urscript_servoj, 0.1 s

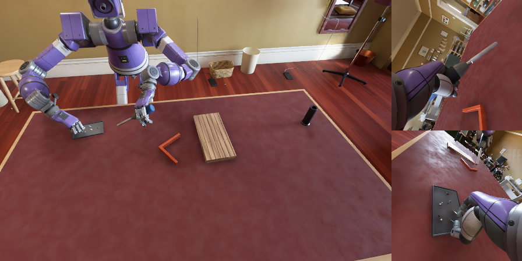R joints 71 58 -43 99 88 -64 -41, 505 -231 14, 0 -1 -100, 41 91 -1, 1, tips 18 35 106, 19 59 108, 6 43 74, -10 40 66. L joints 81 44 -48 116 24 -66 16, 618 154 145, 50 23 -84, -77 57 -30, 0, tips 18 -64 115, 21 -73 125, 4 -45 121, -12 -63 120. Torso joints 335. Base. Camera 1299 254 789, -67 12 -73, 16 99 2
servoj([1.2312, 1.0170, -0.7549, 1.7245, 1.5434, -1.1136, -0.7210]) # right
rq_move(251) # right
set_thumb([0.018, 0.035, 0.106]) # right
set_index([0.019, 0.059, 0.108]) # right
set_middle([0.006, 0.043, 0.074]) # right
set_ring([-0.010, 0.040, 0.066]) # right
servoj([1.4137, 0.7712, -0.8398, 2.0190, 0.4152, -1.1603, 0.2783]) # left
rq_move(255) # left
set_thumb([0.018, -0.064, 0.115]) # left
set_index([0.021, -0.073, 0.125]) # left
set_middle([0.004, -0.045, 0.121]) # left
set_ring([-0.012, -0.063, 0.120]) # left
set_torso([0.335])
set_base([0.000, 0.000, 0.0000])

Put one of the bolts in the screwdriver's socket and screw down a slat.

servoj([1.2282, 1.0233, -0.7883, 1.7240, 1.5479, -1.0798, -0.7362]) # right
rq_move(250) # right
set_thumb([0.018, 0.034, 0.105]) # right
set_index([0.018, 0.060, 0.108]) # right
servoj([1.4183, 0.7719, -0.8367, 2.0222, 0.4222, -1.1649, 0.2785]) # left
set_thumb([0.021, -0.081, 0.102]) # left
set_index([0.021, -0.068, 0.124]) # left
set_middle([0.005, -0.040, 0.118]) # left
set_torso([0.334])
